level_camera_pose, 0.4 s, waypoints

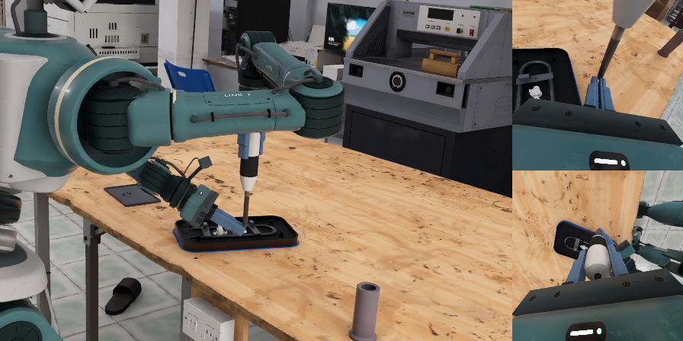R 12 357 1358, 0 100 1, -61 1 -79, 37. L -2 530 1364, 89 44 -13, -15 0 -99, 2. Base. Camera 592, 2 28 96, 100 -6 0
R503589589500600501439501421037 L499633591589544487485500401002 B500500500

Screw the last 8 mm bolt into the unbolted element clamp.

R503589590500600501467500406000 L499632591589544486485500401003
